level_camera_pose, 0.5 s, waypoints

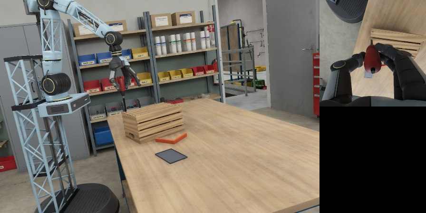R -243 163 1511, 2 100 2, 81 -3 58, 26, tips 0 -28 175, 30 14 178, 0 22 178, -30 95 176. Base. Camera 1250, -3 20 98, 99 13 0
R439541628502600502581497558026t500500500i500500500m500500500r500500500 B500500500

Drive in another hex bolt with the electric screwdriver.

R439543628502600502581497558011t500522491i500482493m500483494r500501500
